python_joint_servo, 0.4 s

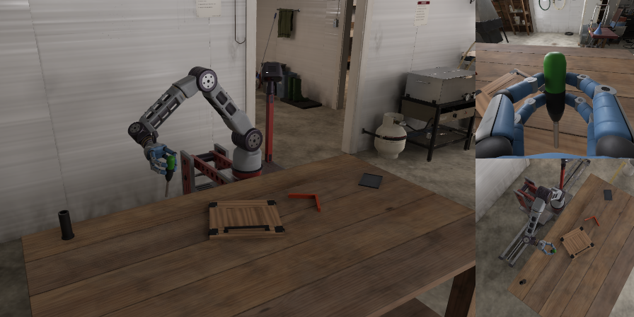R joints 83 32 94 74 82 -36, 622 -543 241, 94 16 -31, 17 -99 1, 24, tips 19 -19 146, 18 21 145, -18 20 145, -18 -20 145. Torso joints 250. Base. Camera 2023 -1037 881, -80 46 -38, 50 87 0
arm.servo_j([1.457, 0.559, 1.642, 1.288, 1.424, -0.628])
arm.gripper.move(0.024)
arm.move_thumb(0.019, -0.019, 0.146)
arm.move_index(0.018, 0.021, 0.145)
arm.move_middle(-0.018, 0.020, 0.145)
arm.move_ring(-0.018, -0.020, 0.145)
torso.move(0.250)
base.move(0.000, 0.000, 0.000)

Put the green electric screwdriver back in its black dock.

arm.servo_j([1.508, 0.636, 1.490, 1.431, 1.326, -0.536])
arm.gripper.move(0.009)
arm.move_thumb(0.018, 0.010, 0.132)
arm.move_index(0.017, -0.022, 0.120)
arm.move_middle(-0.019, -0.020, 0.121)
arm.move_ring(-0.019, 0.019, 0.123)
